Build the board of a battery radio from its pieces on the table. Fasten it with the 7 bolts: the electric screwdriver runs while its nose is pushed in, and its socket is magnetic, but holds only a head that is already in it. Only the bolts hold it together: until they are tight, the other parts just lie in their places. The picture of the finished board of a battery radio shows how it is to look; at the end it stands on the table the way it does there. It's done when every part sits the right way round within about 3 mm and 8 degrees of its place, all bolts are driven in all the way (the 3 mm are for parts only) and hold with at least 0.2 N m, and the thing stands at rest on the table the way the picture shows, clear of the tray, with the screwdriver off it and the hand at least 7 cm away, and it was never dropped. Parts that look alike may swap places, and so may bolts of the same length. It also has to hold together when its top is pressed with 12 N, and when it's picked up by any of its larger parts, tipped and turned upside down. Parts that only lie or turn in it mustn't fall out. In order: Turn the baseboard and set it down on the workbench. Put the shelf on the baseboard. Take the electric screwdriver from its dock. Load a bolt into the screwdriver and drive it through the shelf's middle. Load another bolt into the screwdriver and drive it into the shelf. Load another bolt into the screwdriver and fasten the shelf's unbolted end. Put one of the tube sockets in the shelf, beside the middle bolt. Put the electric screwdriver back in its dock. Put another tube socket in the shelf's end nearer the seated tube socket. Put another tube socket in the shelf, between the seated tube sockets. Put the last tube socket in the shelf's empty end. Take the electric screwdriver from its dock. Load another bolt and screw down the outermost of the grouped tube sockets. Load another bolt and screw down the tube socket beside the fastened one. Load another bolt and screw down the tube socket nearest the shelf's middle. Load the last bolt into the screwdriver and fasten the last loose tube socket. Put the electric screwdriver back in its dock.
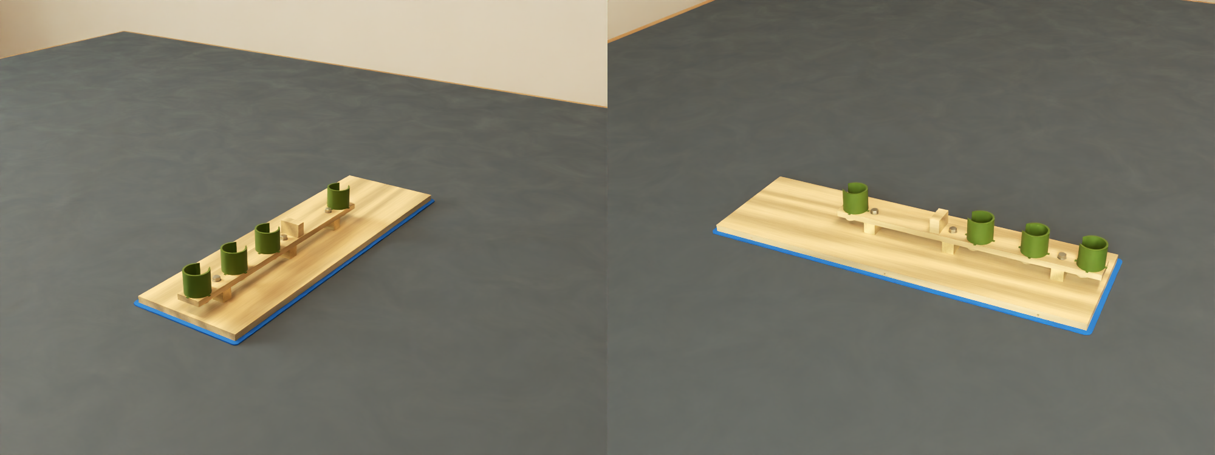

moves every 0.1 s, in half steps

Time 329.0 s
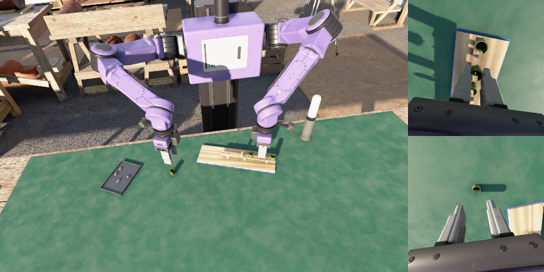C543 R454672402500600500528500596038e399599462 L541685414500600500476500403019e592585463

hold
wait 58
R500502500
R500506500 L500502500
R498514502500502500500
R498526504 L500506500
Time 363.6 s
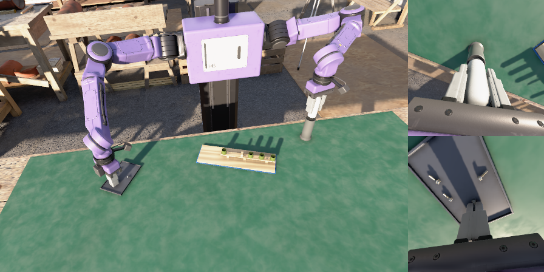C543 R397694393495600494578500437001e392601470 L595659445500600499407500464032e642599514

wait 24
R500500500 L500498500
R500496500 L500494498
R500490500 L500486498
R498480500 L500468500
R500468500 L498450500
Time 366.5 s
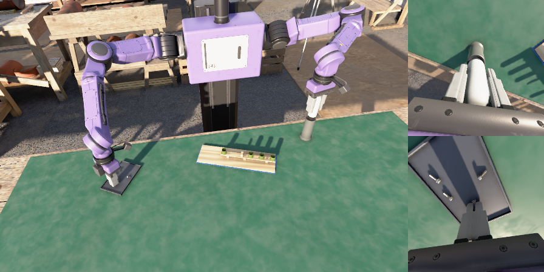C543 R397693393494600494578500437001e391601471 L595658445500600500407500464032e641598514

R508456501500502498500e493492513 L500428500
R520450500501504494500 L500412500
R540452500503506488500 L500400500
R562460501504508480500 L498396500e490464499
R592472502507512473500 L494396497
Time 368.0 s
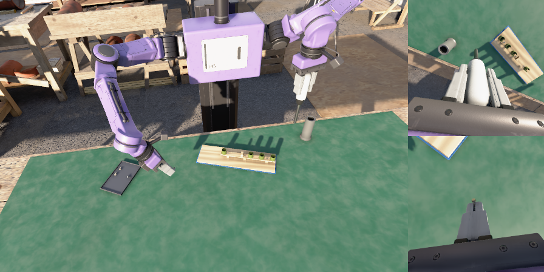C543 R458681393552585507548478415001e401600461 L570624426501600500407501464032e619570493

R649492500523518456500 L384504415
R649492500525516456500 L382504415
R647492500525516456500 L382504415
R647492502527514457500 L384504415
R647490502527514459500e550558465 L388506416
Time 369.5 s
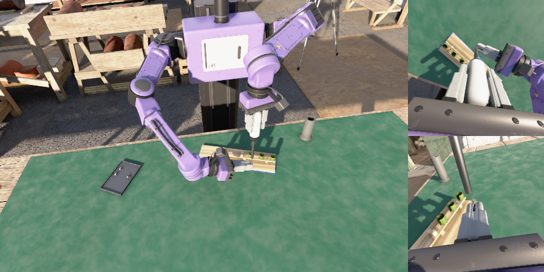C543 R528677393595526519520500402001e431626444 L528633395500600500407500464032e576578463

R502500500
hold
hold
hold
hold
hold
L500498502
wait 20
L500498500
L500500498
L502504498
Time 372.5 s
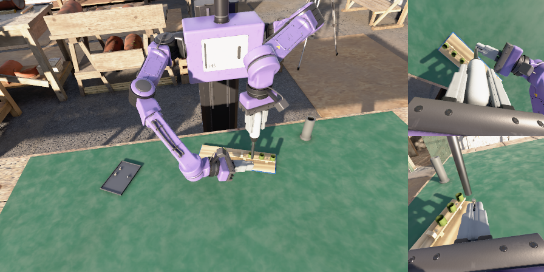C543 R528677393595526519520500402001e431627444 L528634395500600500407500464032e576579463

L502510496
L504514496
R500498500 L502514496
L502512498
L502510500
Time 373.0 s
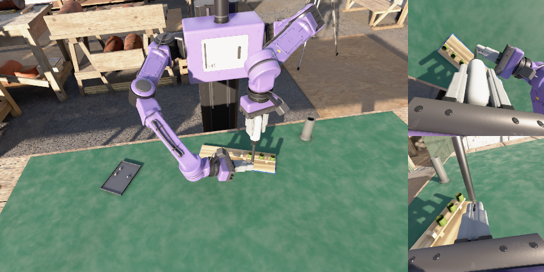C543 R528677393595526519520500402001e431627444 L528636394500600500407500464032e576580462

L500506500
L498504500
hold
L500502498
hold
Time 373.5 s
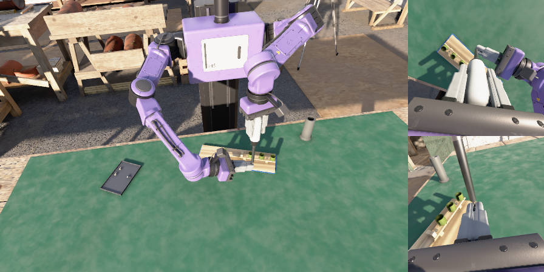C543 R528677393595526519520500402001e431626444 L528637394500600500407500464032e576580462

L506500501
L506500505
L501500506
L498500504
hold
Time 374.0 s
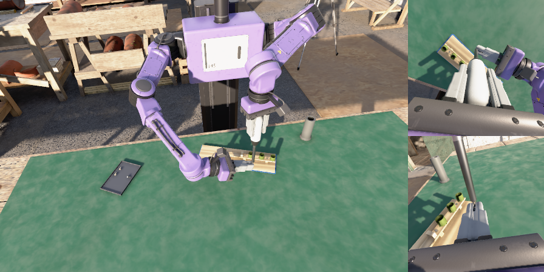C543 R528677393595526519520500402001e431626444 L529637394500600499407499464032e577580462

L496502500
L498502500
hold
L502500500
hold
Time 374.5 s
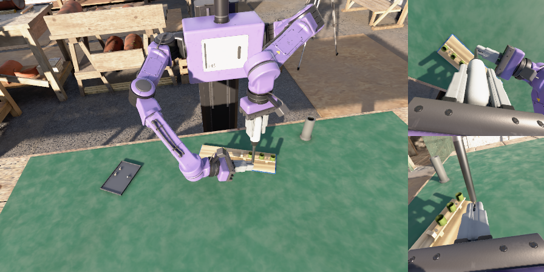C543 R528677393595526519520500402001e431626444 L528637394500600499407500464032e576580462

hold
hold
hold
hold
hold
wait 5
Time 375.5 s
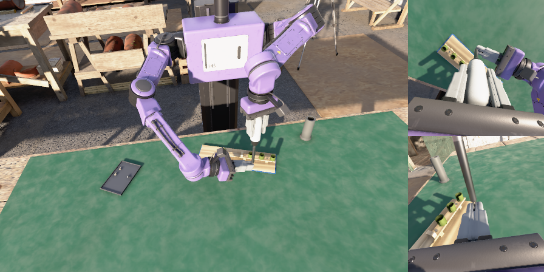C543 R528677393595526519520500402001e431626444 L529637393500600500407500464032e576580462

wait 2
L500498502500496500500
L500498502500470500500
L500498500500438500500
L500498500500414500500
L498498502500402500500
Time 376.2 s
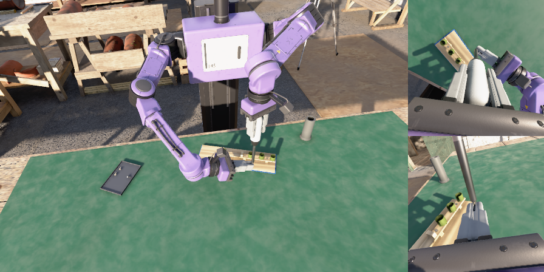C543 R528677393595526519520500402001e431626444 L528637393500600500419500442032e575578463

L498500502500400500500
L496500502500400500500e481486508
L498500500500400500500
L498498500500400500500
L498498500500398502500
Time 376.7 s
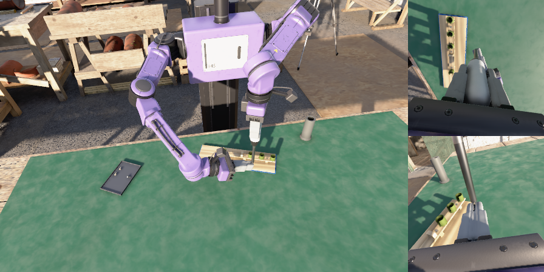C543 R528676393595526519520500402001e431626444 L528637393501600500474500403032e571575465

L498498500500398502500
L498498500500398500500
L498498500500404500500
L498498500500430500500
hold
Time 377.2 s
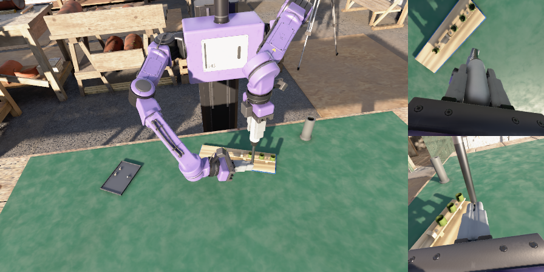C543 R528677393595526519520500402001e431627444 L527637393501600500540500408032e566573467

L500498502
hold
hold
L500496502
hold
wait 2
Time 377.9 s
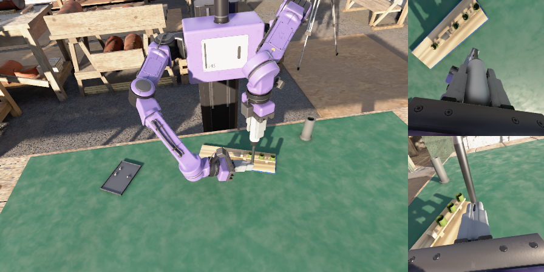C543 R528676393595526519520500402001e431627444 L527637393501600500545499411032e566572467

L500496500
hold
hold
hold
L500496502
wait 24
R500502502500502500515
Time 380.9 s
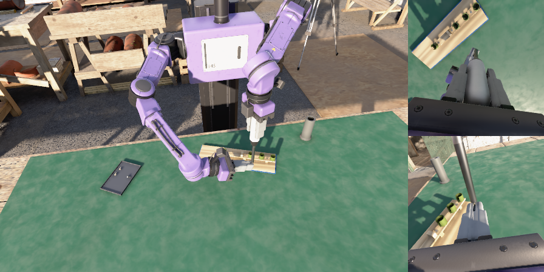C543 R528676393595525519520500402001e431627444 L527637393501600500545499411032e566572467

R500502502500502500508
hold
R500498500
hold
L500496500
R498498500 L500492500
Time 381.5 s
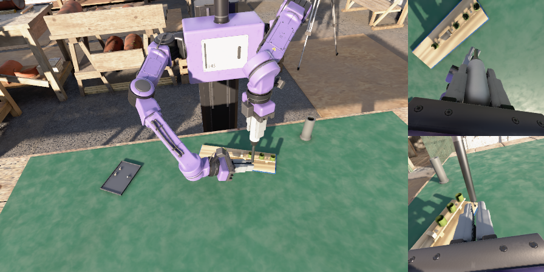C543 R528677393595525518519500402009e431627444 L527637393501600500545500411032e566572467

R494498499 L500484502
R484496496498498500500 L500478502
R464492496494498501500e475498507 L502472502498498500500
R440488494484496502500 L506470505500496500500
R416488495470494503500 L517476514500490500500
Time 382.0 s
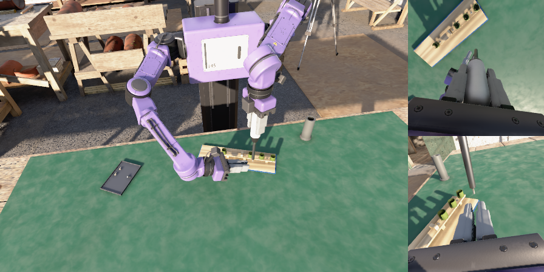C543 R523676392595526518520497402009e428626445 L527633393501600500546499411032e566571468

R398490499451488503500 L529486525500484500500
R383496502429482504500 L548502539500474502500e549460533
R373500506411476507500 L565514551500468502500
R364504510398468509500 L578528563502460502500
R358504511392462511500 L582536565502458500500
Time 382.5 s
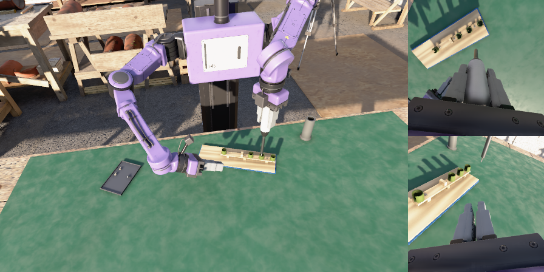C543 R498675393591539513534448421009e411622451 L538635401500600500563500422032e575563474

R354506513390456514500 L574544562502458500500
R352508512390454516500 L563548553502466500500
R352508512391450519500e426492569 L546550539502474500500
R352508514393446519500 L531550527502484500500
R352508514397440521500 L517544514500490498500
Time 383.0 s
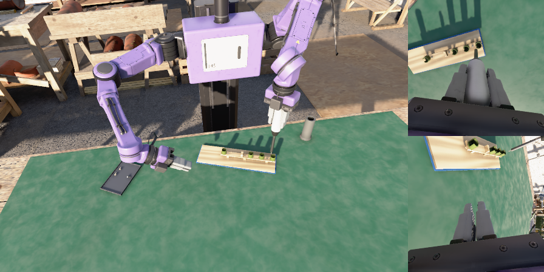C543 R469677395583556505556418490009e395619465 L549645410499600500577501437032e582558481

R352508514399438523500 L507538507
R352506512403434526500 L502526502
R352504510404430528500 L500516502500500500500
R350504510408428530500 L500508502
R352506510412426531500
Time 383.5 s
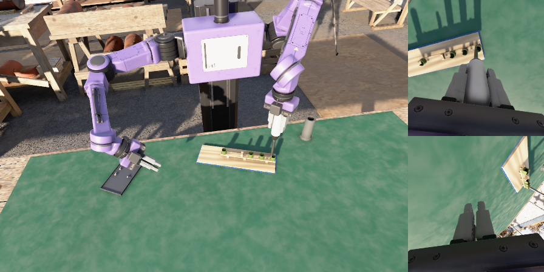C543 R439678397571571497555448565009e386617477 L550650411500600500578500437032e582559480

R358508511418426531500
R370512512428430531500
R390516510441440528500
R411520509453450523500
R437526505468464517500
